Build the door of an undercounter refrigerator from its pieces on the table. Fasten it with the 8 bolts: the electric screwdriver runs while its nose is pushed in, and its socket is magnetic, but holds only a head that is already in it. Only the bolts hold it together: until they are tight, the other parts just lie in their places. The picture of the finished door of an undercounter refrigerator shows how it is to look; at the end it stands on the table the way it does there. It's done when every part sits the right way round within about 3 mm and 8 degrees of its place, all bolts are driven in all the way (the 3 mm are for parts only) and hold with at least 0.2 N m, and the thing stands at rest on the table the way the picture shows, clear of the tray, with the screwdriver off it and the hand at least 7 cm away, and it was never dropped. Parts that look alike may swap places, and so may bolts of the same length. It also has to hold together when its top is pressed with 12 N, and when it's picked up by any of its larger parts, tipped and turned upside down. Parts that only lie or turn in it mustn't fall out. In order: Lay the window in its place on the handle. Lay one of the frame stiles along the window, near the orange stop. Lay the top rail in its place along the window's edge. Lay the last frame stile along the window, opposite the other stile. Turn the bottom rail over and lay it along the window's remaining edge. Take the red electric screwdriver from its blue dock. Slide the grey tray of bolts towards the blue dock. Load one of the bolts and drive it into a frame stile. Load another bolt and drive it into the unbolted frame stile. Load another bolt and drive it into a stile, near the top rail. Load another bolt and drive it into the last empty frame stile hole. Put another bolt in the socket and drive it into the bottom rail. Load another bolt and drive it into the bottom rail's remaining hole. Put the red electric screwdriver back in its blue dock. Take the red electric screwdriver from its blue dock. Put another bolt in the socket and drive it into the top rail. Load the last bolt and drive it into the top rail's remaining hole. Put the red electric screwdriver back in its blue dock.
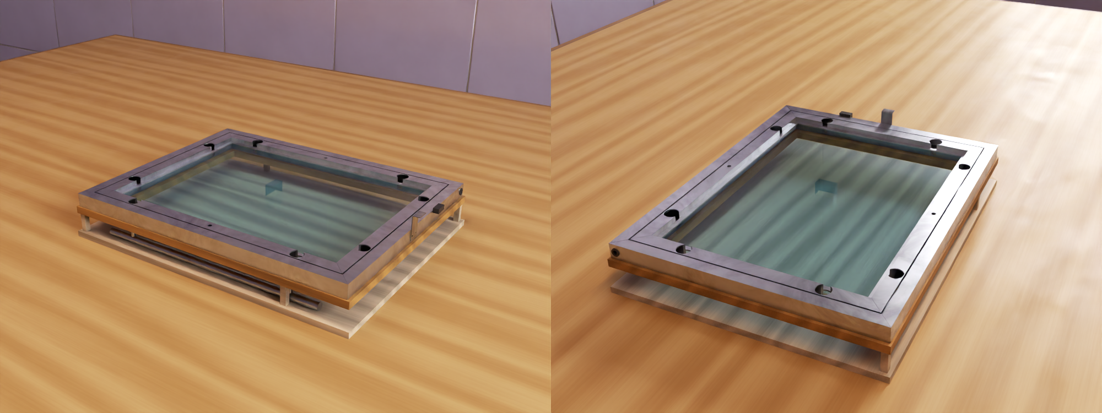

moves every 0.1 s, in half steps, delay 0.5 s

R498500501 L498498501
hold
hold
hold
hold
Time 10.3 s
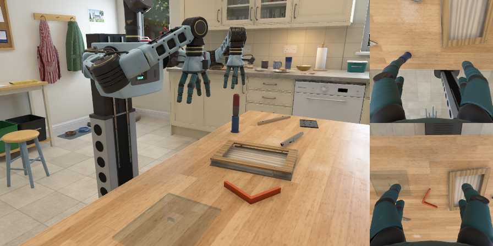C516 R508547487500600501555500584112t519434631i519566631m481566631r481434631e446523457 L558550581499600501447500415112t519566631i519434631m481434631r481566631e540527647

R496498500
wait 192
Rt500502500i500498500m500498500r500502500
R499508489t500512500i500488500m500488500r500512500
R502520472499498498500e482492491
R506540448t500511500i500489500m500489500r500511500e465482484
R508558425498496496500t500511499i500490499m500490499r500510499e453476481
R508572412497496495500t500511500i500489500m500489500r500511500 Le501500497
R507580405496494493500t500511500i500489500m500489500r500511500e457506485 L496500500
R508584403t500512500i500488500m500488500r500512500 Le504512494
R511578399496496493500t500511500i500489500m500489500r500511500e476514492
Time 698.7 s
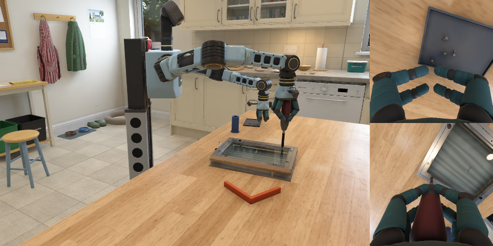C516 R603579532502600498400502490007t519489629i519512629m481510628r481489629e526514519 L610616643502600499509501600007t519512609i519488609m481488609r481512609e548549689

Ri503480489m503486493r503519490
Ri503480489m503486493r503519490
Ri503480489m503486493r503519490
Ri503480489m503486493r503519490
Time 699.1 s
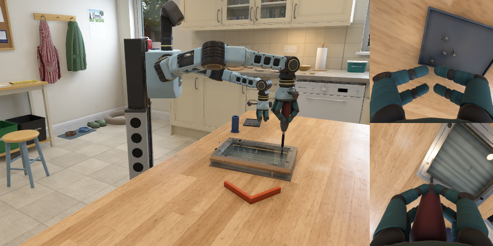C516 R603580532502600498400502490007t519489629i519512629m481510628r481489629e526514519 L610616643502600499509501600007t519512609i519488609m481488609r481512609e548549689

Ri503480489m503486493r503519490
Ri503480489m503486493r503519490
R497498504i503480489m503486493r503519490
R499502503i503480489m503486493r503519490
R498506501i503480489m503486493r503519490
R496508502i503480489m503486493r503519490
R496508502i503480489m503486493r503519490
R496512502i503480489m503486493r503519490
R498514501i503480489m503486493r503519490
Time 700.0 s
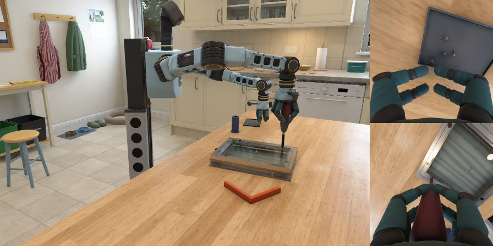C516 R603581532502600498400502490007t519489629i519512629m481510628r481489629e526514519 L610616643502600499509501600007t519512609i519488609m481488609r481512609e548549689

R498512501i503480489m503486493r503519490
R498510501i503480489m503486493r503519490
Ri503480489m503486493r503519490
Ri503480489m503486493r503519490
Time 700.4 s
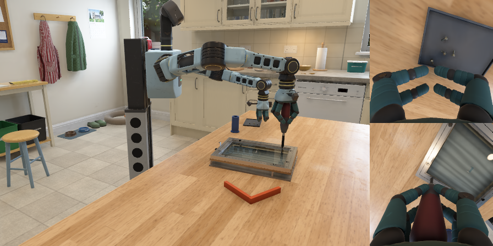C516 R603582532502600498400502490006t519489629i519512628m481510628r481489629e526515519 L610616644502600499509501600007t519512609i519488609m481488609r481512609e548549689

Ri503480489m503486493r503519490
Ri503480489m503486493r503519490
Ri503480489m503486493r503519490
R496510500i503480489m503486493r503519490
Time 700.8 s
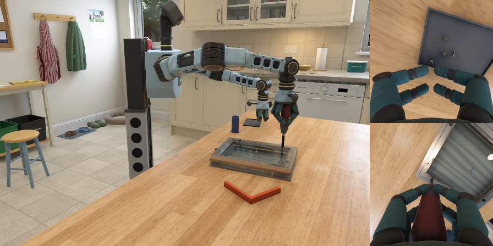C516 R603583532502600498400502490006t519489629i519512628m481510628r481489629e526515519 L610616644502600499509501600007t519512609i519488609m481488609r481512609e548549689

Ri503480489m503486493r503519490
Ri503480489m503486493r503519490
R498510501i503480489m503486493r503519490
Ri503480489m503486493r503519490
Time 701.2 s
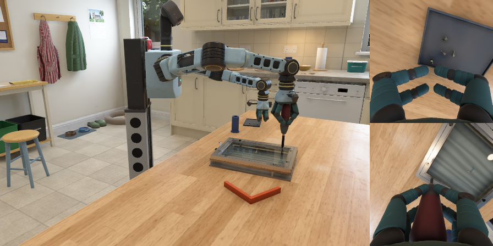C516 R603583532502600498400502490006t519489629i519512628m481510628r481489629e527515519 L610616644502600499509501600007t519512609i519488609m481488609r481512609e548549689

Ri503480489m503486493r503519490
Ri503480489m503486493r503519490
Ri503480489m503486493r503519490
R498510501i503480489m503486493r503519490
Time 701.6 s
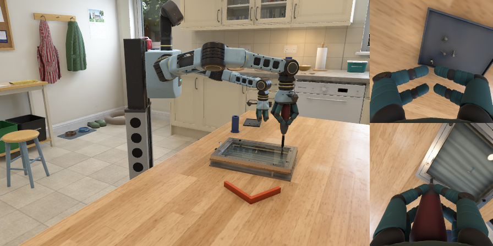C516 R603583532502600497400502490006t519489629i519512628m481510628r481489629e526515519 L610616644502600499509501600007t519512609i519488609m481488609r481512609e548549689

Ri503480489m503486493r503519490
Ri503480490m503486493r503519491
R497510499i503480490m503486493r503519491
Ri503480489m503486493r503519490
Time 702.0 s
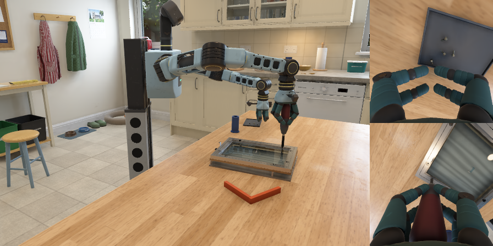C516 R603583532502600497400502490006t519489629i519512628m481510628r481489629e527515519 L610616644502600499509501600007t519512609i519488609m481488609r481512609e548549689

Ri503480489m503486493r503519490
R497510499i503480489m503486493r503519490
Ri503480490m503486493r503519491
R496512502i503480490m503486493r503519491
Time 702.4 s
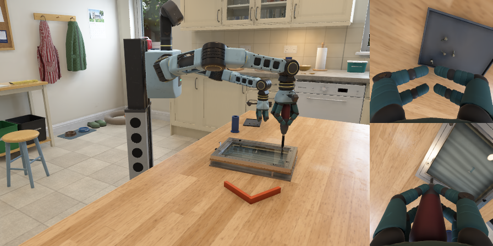C516 R603583533502600497400502490006t519489629i519512628m481510628r481489629e527515519 L610616644502600499509501600007t519512609i519488609m481488609r481512609e548549689

Ri503480489m503486493r503519490
Ri503480489m503486493r503519490
R497512499i503480489m503486493r503519490
Ri503480490m503486493r503519491
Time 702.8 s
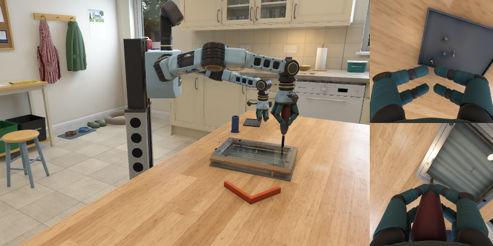C516 R603583532502600497400502490006t519489629i519512628m481510628r481489629e527515519 L610616644502600499509501600007t519512609i519488609m481488609r481512609e548549689

Ri503480490m503486493r503519491
Ri503480490m503486494r503519491
Ri503480490m503486494r503519491
Ri503481490m503486493r503518491
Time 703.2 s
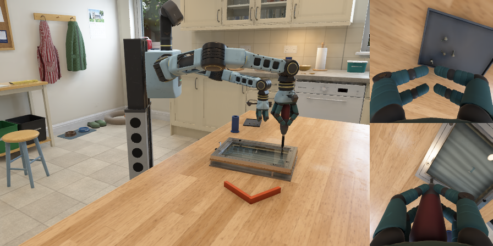C516 R603583533502600497401502490006t519489629i519511628m481510628r481489629e527515519 L610616644502600499509501600007t519512609i519488609m481488609r481512609e548549689

Ri503481490m503485493r503518491
Ri503481490m503485493r503519491
Ri503481490m503486493r503519490
Ri503481490m503486493r503519490
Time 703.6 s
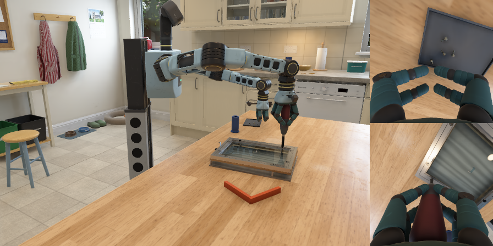C516 R603583532502600497401502490006t519488629i519511628m481510628r481490629e527515519 L610616644502600499509501600007t519512609i519488609m481488609r481512609e548549689

Ri503481490m503486493r503519490
Ri503481490m503486493r503519490
Ri503481490m503486493r503519490
Ri503481490m503486493r503519490
Ri503481490m503486493r503519490
Ri503481490m503486493r503519490
Ri503481490m503486493r503519490
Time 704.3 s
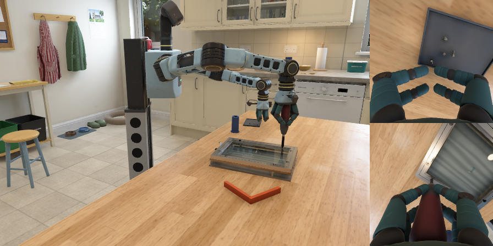C516 R603583532502600498400502490006t519489629i519511628m481510628r481489629e527515519 L610616644502600499509501600007t519512609i519488609m481488609r481512609e548549689

Ri503481490m503486493r503519490
Ri503481490m503486493r503519490
Ri503481490m503486493r503519490
Ri503481490m503486493r503519490
Ri503481490m503486493r503519490
Rt499511495i503481490m503486493r503519490
Ri503481490m503486493r503519490
Ri503481490m503486493r503519490
Ri503481490m503486493r503519490
Ri503481490m503486493r503519490
Ri503481490m503486493r503519490
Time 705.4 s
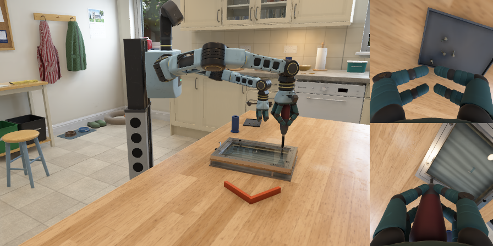C516 R603583532502600498400502490006t519489629i519511628m481510628r481489629e527515519 L610616644502600499509501600007t519512609i519488609m481488609r481512609e548549689

Ri503481490m503486493r503519490
Ri503481490m503486493r503519490
Ri503481490m503486493r503519490
Ri503481490m503486493r503519490
Ri503481490m503486493r503519490
Ri503481489m503486493r503519490
Ri503481489m503486493r503519490
Ri503481490m503486493r503519490
Ri503481490m503486493r503519490
Ri503481490m503486493r503519490
Ri503481490m503486493r503519490
Ri503481490m503486493r503519490
Ri503481490m503486493r503519490
Ri503481490m503486493r503519490
Ri503481490m503486493r503519490
Ri503481490m503486493r503519490
Ri503481490m503486493r503519490
Ri503481490m503486493r503519490
Ri503481490m503486493r503519490
Ri503481490m503486493r503519490
Ri503481490m503486493r503519490
Ri503481490m503486493r503519490
Ri503481490m503486493r503519490
Ri503481490m503486493r503519490
Ri503481490m503486493r503519490
Ri503481490m503486493r503519490
Ri503481490m503486493r503519490
Ri503481490m503486493r503519490
Ri503481490m503486493r503519490
Ri503481490m503486493r503519490
Ri503481490m503486493r503519490
Ri503481490m503486493r503519490
Ri503481490m503486493r503519490
R497506499i503481490m503486493r503519490 L498510501
R497502499i503481490m503486493r503519490 L499522503500504500500
R496496502i503481490m503486493r503519490 L499530503
R496486502i503481490m503486493r503519490 L499528503500504500500
R496474502i503481490m503486493r503519490 L496522502
R496460502i503481490m503486493r503519490 L497518504
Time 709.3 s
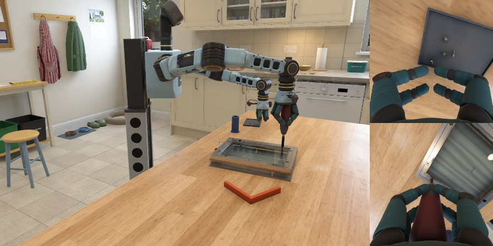C516 R603583532502600498400502490006t519489629i519512628m481510628r481489629e527516519 L610616644502600499509501600007t519512609i519488609m481488609r481512609e548549689

R494442510500494500500i503481490m503486493r503519490 L495512504
R487436524501488497500i503481490m503486493r503519490
R477444545503478496500i503481490m503486493r503519490
R468454562504470494500i503481490m503486493r503519490e479476488
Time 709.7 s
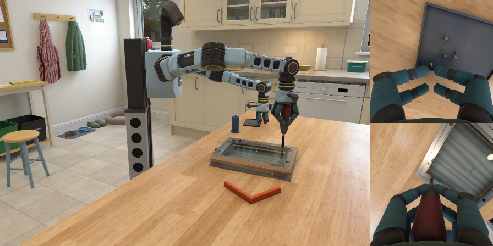C516 R603582532502600498400502490006t519489629i519512628m481510628r481489629e526515519 L610620644501600499511501599007t519512609i519488609m481488609r481512609e547551687

R460464577505462493500i503481490m503486493r503519490 Lt500501501
R455468586507458492500i503481490m503486493r503519490
R454470587507458492500i503481490m503486493r503519490
R452470588507458492500i503481490m503486493r503519490 Lt500502501
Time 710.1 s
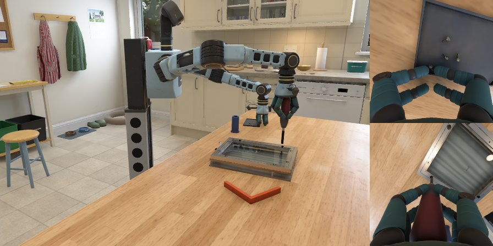C516 R602575534502600498401502487006t519489629i519512628m481510628r481489629e525512519 L610623644501600499511501599007t519511608i519488608m481488609r481512609e547552687

R452470588507456492500i503481490m503486493r503519489 Li500499501
R455468589507456492500i503481490m503486493r503519489 Li500499502
R455466589507456492500i503481490m503486493r503519490e495486504 Lt500502502
R454468587507456492500i503481490m503486493r503519490 Li500498502
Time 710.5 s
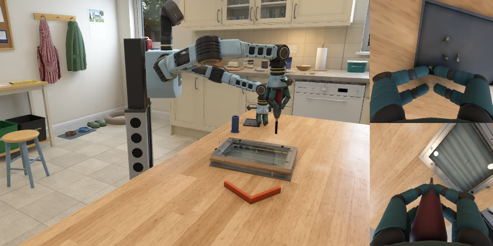C516 R597568545507600502406507468006t519489629i519512628m481510628r481489629e521509516 L610623644501600499511501599006t519511608i519488608m481488609r481512609e547552687

R454468587507456492500i503481490m503486493r503519490
R452468588508456494500i503481490m503486493r503519490 Li500498502
R455468586508456494500i503481490m503486493r503519490
R457472586507458492500i503481490m503486493r503519490
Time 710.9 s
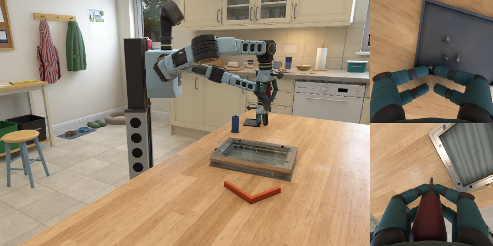C516 R589563560511599507417513446006t519489629i519512628m481510628r481489629e518508514 L610623644501600499511501599007t519512608i519489608m481488609r481512609e547552687

R463476578507462492500i503481490m503486493r503519490 Lt500502502
R467480569506468495500i503481490m503486493r503519490e511486517 Li500498502
R475484550505476497500i503481490m503486493r503519490
R485488532504486498500i503481490m503486493r503519490
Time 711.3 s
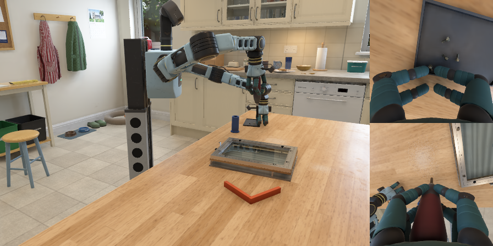C516 R581558575513598514435519427006t519489629i519512628m481510628r481489629e517506515 L610623644501600499511501599007t519512609i519488609m481488609r481512609e547552687

R492492515502492499500i503481490m503486493r503519490 Li500497502
Ri503481490m503486493r503519490 L498502501
Ri503481490m503486493r503519490 Lt500502502
Ri503481490m503486493r503519490
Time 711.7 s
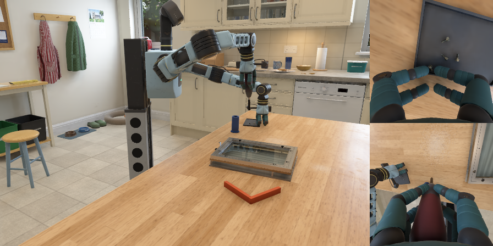C516 R575554588513597521454524415006t519489629i519512628m481510628r481489629e519504517 L610623644501600499511501599007t519512609i519488609m481488609r481512609e547552687

Ri503481490m503486493r503519490
Ri503481490m503486493r503519490 Li500498502
Ri503481490m503486493r503519490
Ri503481490m503486493r503519490
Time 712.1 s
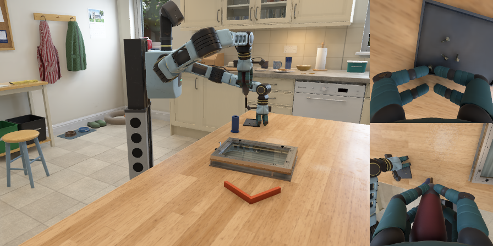C516 R573553592513597523460526412006t519489629i519512628m481510628r481489629e519503518 L610623644501600499511501599008t519512609i519488609m481488609r481512609e547552687

Ri503481490m503486493r503519490 Lt500502502
Ri503481491m503486493r503519490
Ri503481491m503486493r503519490
Rt498510495i503481490m503486493r503519490
Ri503481490m503486493r503519490
Ri503481490m503486493r503519490
Ri503481490m504486493r503519490
Ri503481490m504486493r503519490
Ri503481490m504486493r503519490
Ri503481490m504486493r503519490 Li500498502
Ri503481490m504486493r503519490
Ri503481490m504486493r503519490 Lt500496501i500504501m500505500r500495500
Ri503481490m504486493r503519490 Lt500495500i500505500
Ri503481490m504486493r503519490 Lt500495500
Ri503481490m504486493r503519490 Lt500495500i500505500m500505500r500495500
Ri503481490m504486493r504519490 Lt500499500i500502499m500502499r500498499
Ri503481490m504486493r504519490 Lt500497498i500505497m500506496r500494496
Ri503481490m504486493r504519490 Lt500497498i500505496m500506495r500494495
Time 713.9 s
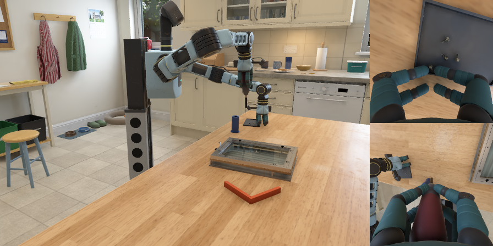C516 R573553592513597523460526412006t519489629i519512628m481510628r481489629e519503518 L610622644501600499511501599007t519512609i519488609m481489609r481511609e547552687

Ri503481490m504486493r504519490 Lt500498499i500503498m500504497r500495497
Ri504481490m504486493r504519490 Lm500504498
Ri504481490m504486493r504519490 L496498502i500503498m500505497r500495497
Rt498510496i504481490m504486493r504519490 L496496502t500498499i500504498m500506496r500494496
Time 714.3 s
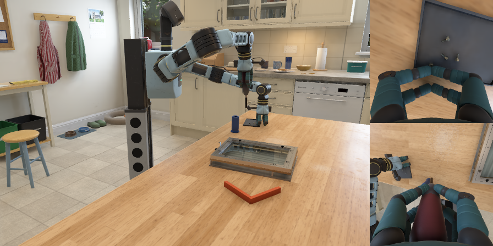C516 R573553592513597523460526412006t519489629i519512628m481510628r481489629e519503518 L610623644501600499511501599000t519505608i519494609m481493609r481507610e547552687

Ri504481490m504486493r504519490 L497492504
Ri504481490m504486493r504519490 L497488504t500497498i500505497m500507495r500493495
Ri504481490m504486493r504519490 L497486504i500506496
Ri504480490m504486493r504519490 L499486503t500496497m500508494r500492494
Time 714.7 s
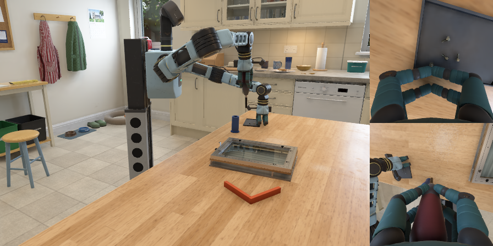C516 R573553592513597523460526412006t519489629i519512628m481510628r481489629e519503518 L610623644501600499511501599000t519505608i519495608m481494609r481506609e547552687

Ri504480490m504486493r504519490 Lt500495497i500507495m500509494
Ri504480490m504486493r504519490 L498494501t500495496m500509493r500491493
Ri504481490m504486493r504519490
Ri504481490m504486493r504519490 Li500508494
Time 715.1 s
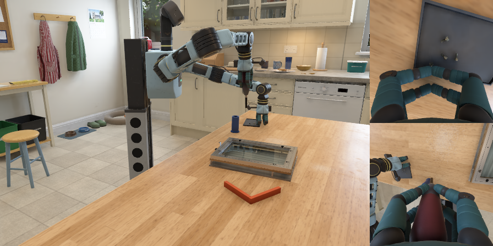C516 R573553592513597523460526412006t519489629i519512628m481510628r481489629e519503518 L610622644501600499511501599000t519505608i519495608m481494609r481505609e547552688

Ri504481490m504486493r504519490
Ri504481490m504486493r504519490
Ri504481490m504486493r504519490
Ri504481490m504486493r504519490
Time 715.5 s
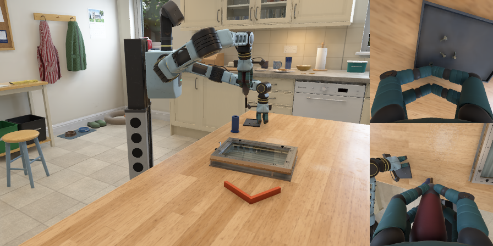C516 R573553592513597523460526412006t519489629i519512628m481510628r481489629e519503518 L610620644501600499511501599000t519505608i519495608m481495609r481505609e547551688

Ri504481490m504486493r504519490
Ri504481490m504486493r504519490
Ri504480490m504486493r504519490
Ri504480490m504486493r504519490
Ri504481490m504486493r504519490
Ri504481490m504486493r504519490
Ri504481490m504486493r504519490
Ri504480490m504486493r504519490
Ri504480490m504486493r504519490
Rt498510495i504481490m504486493r504519490
Ri504481490m504486493r504519490 L497498504500498500500
Ri504481490m504486493r504519490 L498498510500490500500
Ri504480490m504486493r504519490 L499498521500480500500
Ri504480490m504486493r504519490 L501498535500466500500
Ri504480490m504486493r504519490 L503498547500452500500
Ri504481490m504486493r504519490 L506498557500442500500e497494526
Ri504480490m504486493r504519490 L508498563500436500500i500507495
Ri504480490m504486493r504519490 L509496564500436500500
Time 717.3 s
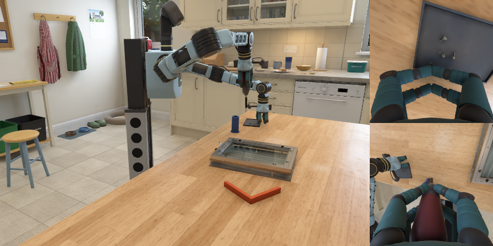C516 R573553592513597523460526412006t519489629i519512628m481510628r481489629e519503518 L611620645501600499508501600000t519505608i519495608m481495609r481505609e547551688

Ri504480490m504486493r504519490 L508498567500434500500
Ri504480490m504486493r504519490 L507498565500434500500
Ri504480490m504486493r504519490 L508500567500434500500
R496496502i504480490m504486493r504519490 L507500565500434500500
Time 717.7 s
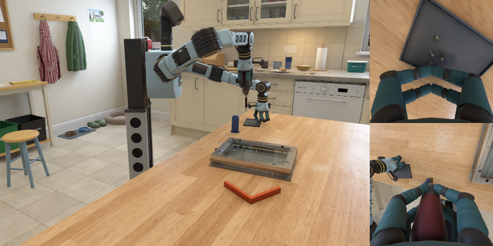C516 R573553592513597523460526412006t519489629i519512628m481510628r481489629e519503518 L612620653501600500480500598000t519505608i519495608m481495609r481505609e547551693

Ri504480490m504486493r504519490 L507500565500434500500
Ri504480490m504486493r504519490 L507498564500436500500
Ri504480490m504486493r504519490 L507498559500438500500
Ri504480490m504486493r504519490 L505498551500446500500
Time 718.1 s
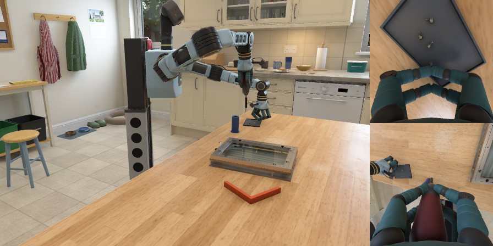C516 R573553592513597523460526412006t519489629i519512628m481510628r481489629e519502518 L614620664501600500444501583000t519505608i519495608m481495609r481505609e546551698

Ri504480490m504486493r504519490 L504500540500458500500
Ri504480490m504486493r504519490 L502508523502474499500
Ri504480490m504486493r504519490 L499514512502486499500
Ri504480490m504486493r504519490 L497514504
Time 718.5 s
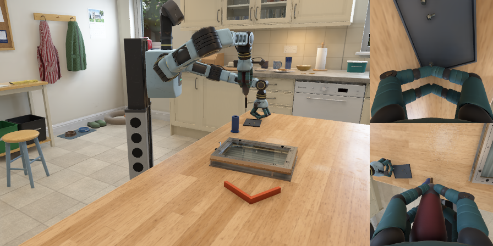C516 R573553592513597523460526412006t519489629i519512628m481510628r481489629e519502518 L616620676501600500417500555000t519505608i519495608m481495609r481505609e544551702

Ri504480490m504486493r504519490
Ri504480490m504486493r504519490
Ri504480490m504486493r504519490
Ri504480490m504486493r504519490
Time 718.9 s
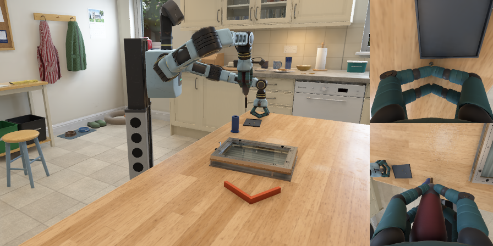C516 R573553592513597523460526412006t519489629i519512628m481510628r481489629e519502518 L617621682500600501406500534000t519505608i519495608m481495609r481505609e544551704

Ri504480490m504486493r504519490
Ri504480490m504486493r504519490
Ri504480490m504486493r504519490
Ri504480490m504486493r504519490
Ri504480490m504486493r504519490
Ri504480490m504486493r504519490
Ri504480490m504486493r504519490
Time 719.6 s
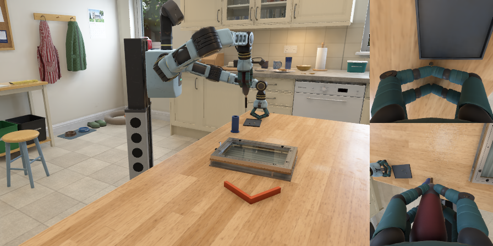C516 R573553592513597523460526412006t519489629i519512628m481510628r481489629e519502518 L617623683501600501406500533000t519505608i519495608m481495609r481505609e544552703

Ri504480490m504486493r504519490
Ri504480490m504486493r504519490
Ri504480490m504486493r504519490
Ri504480490m504486493r504519490
Ri504480490m504486493r504519490
Ri504480490m504486493r504519490
Ri504480490m504486493r504519490
Ri504480490m504486493r504519490
Ri504480490m504486493r504519490 Li499507495
Ri504480490m504486493r504519490 Li499507495
Ri504480490m504486493r504519490 Li499507495
Ri504480490m504486493r504519490 Li499507495
Ri504480490m504486493r504519490 Li499507495
Ri504480490m504486493r504519490 Li499507495
Ri504480490m504486493r504519490 Li499507495
Ri504480490m504486493r504519490 Li499507495
Ri504480490m504486493r504519490 Li499507495
Ri504480490m504486493r504519490 Li499507495
Ri504480490m504486493r504519490 L497498499i499507495
Ri504480490m504486493r504519490 L496498495i499507496
Ri504480490m504486493r504519490 L494498492i499507496m500508494
Ri504480490m504486493r504519490 L494498492i499506496
Ri504480490m504486493r504519490 L494498492i499506496
Ri504480490m504486493r504519490 L496498493i499506496r500492494
Ri504480490m504486493r504519490 L496498493i499506496
Ri504480490m504486493r504519490 L496496491i499506496
Ri504480490m504486493r504519490 Li499506496
Ri504480490m504486493r504519490 Li499506496
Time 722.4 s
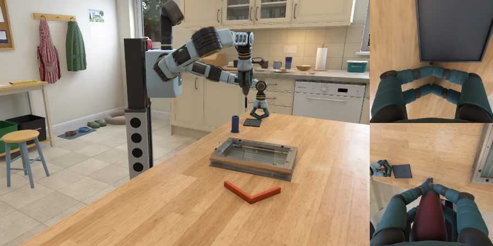C516 R573553592513597523460526412006t519489629i519512628m481510628r481489629e519502518 L617623682501600501406500533000t519505608i519495608m481495609r481505609e544552703

Ri504480490m504486493r504519490 Li499506496
Ri504480490m504486493r504519490 Li499506496
Ri504480490m504486493r504519490 Li499506496
Ri504480490m504486493r504519490 Li499506496
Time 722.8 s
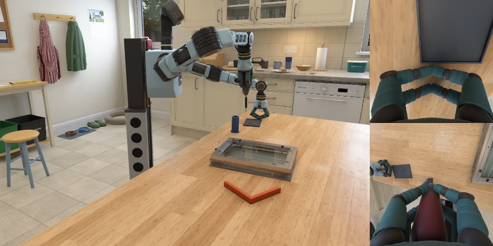C516 R573553592513597523460526412006t519489629i519512628m481510628r481489629e519502518 L617623681501600501406500533000t519505608i519495608m481495609r481505609e544552703

Ri504480490m504486493r504519490 Li499506496
Ri504480490m504486493r504519490 L496498497t500492493i499511492m500512490r500487490
Ri504480490m504486493r504519490 Lt500491491i499513489m500514487r500485487
Ri504480490m504486493r504519490 L497498499t500490491i499513488m500515487
Ri504480490m504486493r504519490 L498496501i499513488
Ri504480490m504486493r504519490 L499492503i499513488
Ri504480490m504486493r504519490 L500488504i499514488
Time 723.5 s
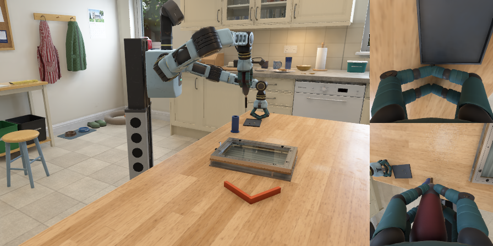C516 R573553592513597523460526412006t519489629i519512628m481510628r481489629e519502518 L617623681501600501406500533000t519505608i519495609m481495609r481505609e544552703

Ri504480490m504486493r504519490 L499484507i499514488
Ri504480490m504486493r504519490 L499482507i499514488e504488505
Ri504480490m504486493r504519490 L500484504i499514488
Ri504480490m504486493r504519490 Li499514488
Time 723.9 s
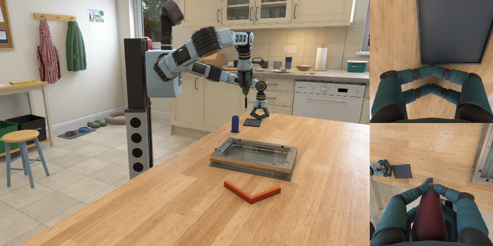C516 R573553592513597523460526412006t519489629i519512628m481510628r481489629e519502518 L617623681501600501406500533000t519505608i519495609m481495608r481505608e544552703

Ri504480490m504486493r504519490 L498494501498500501500i499514488
Ri504480490m504486493r504519490 Li499514488
Ri504480490m504485493r504519490 Li499514488
Ri504480490m504485493r504519490 L496498500i499514488
